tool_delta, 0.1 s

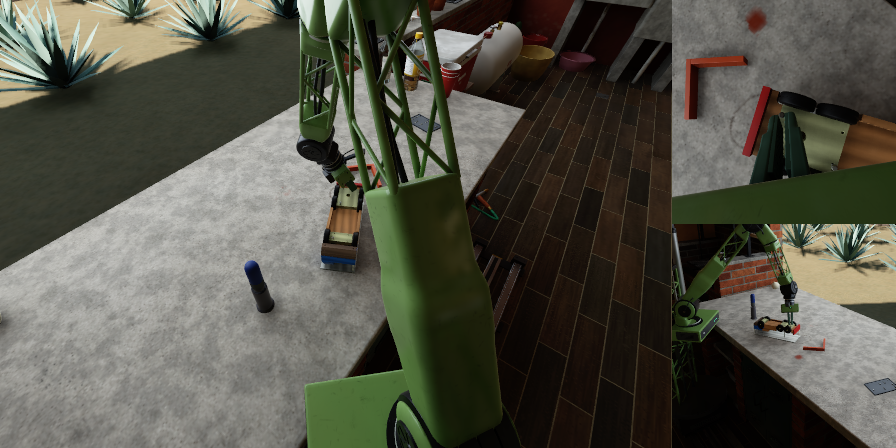R 59 641 730, 46 87 18, 37 -1 -93, 6. Base. Head -8 48. Camera 739, 0 74 67, 100 0 0

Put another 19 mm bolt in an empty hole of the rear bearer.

R499500503500500500494 B500500500 E501500
